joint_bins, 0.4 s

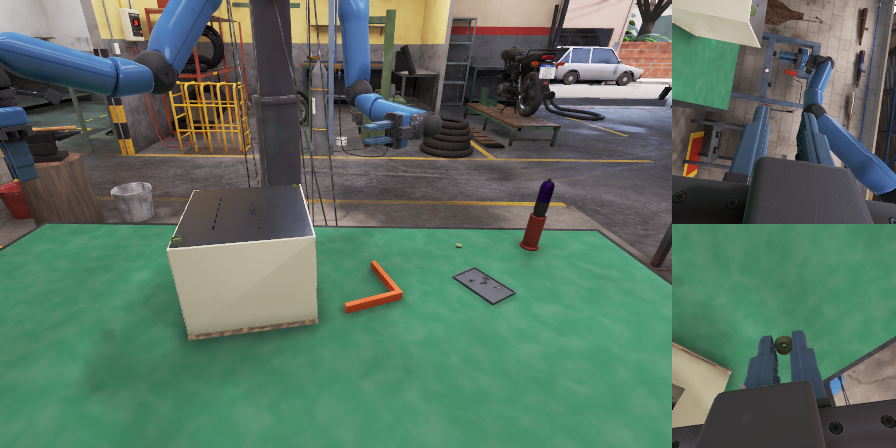R joints 64 35 73 0 -108 0, 325 -711 268, 0 1 -100, -90 -45 -1, 16. L joints 8 0 85 89 -98 -5, 427 40 278, 0 -100 -1, -1 -1 100, 28. Torso joints 802. Base. Camera 1181 -529 492, -76 47 -46, 52 85 1

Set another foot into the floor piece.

129 128 127 128 129 128 32 127 127 129 128 129 128 75 128 169 193 119
